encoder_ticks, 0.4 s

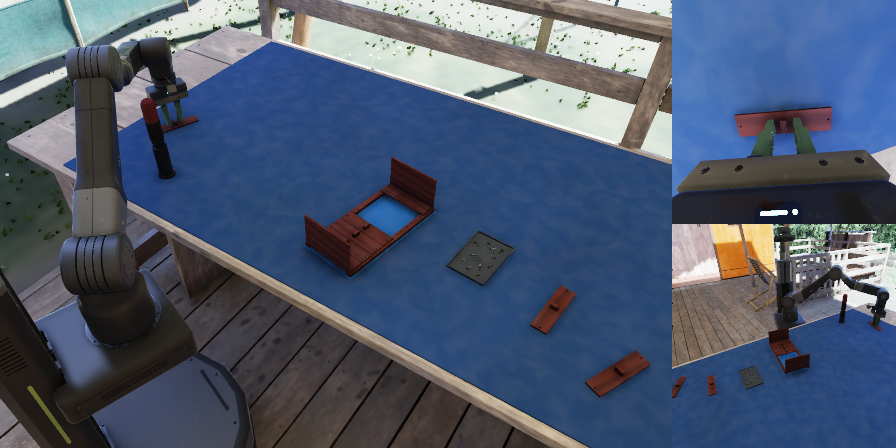R joints -59 62 40 0 78 153, 473 568 20, 0 -1 -100, -100 7 0, 26. Torso joints 303. Base. Camera -21 -920 958, 44 59 -68, 79 -61 -2
1373,2751,2507,2051,2936,3792,26,303,0,0,2048

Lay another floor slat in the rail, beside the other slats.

1373,2751,2508,2051,2935,3792,0,303,0,0,2048
